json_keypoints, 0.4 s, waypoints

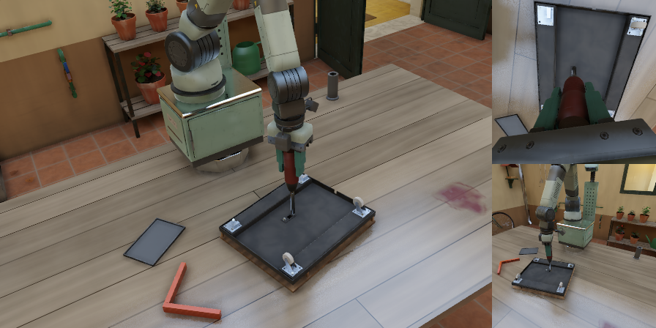R 402 25 179, 1 0 -100, 87 50 0, 35. Camera 1191 -469 869, -73 35 -58, 48 87 -9
{"arm": {"points": [401.7, 25.6, 298.9, 378.5, 11.4, 178.8, 426.5, 39.1, 179.0]}}

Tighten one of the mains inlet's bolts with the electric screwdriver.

{"arm": {"points": [400.7, 25.6, 294.7, 391.9, 20.2, 174.7, 409.5, 30.4, 174.7]}}
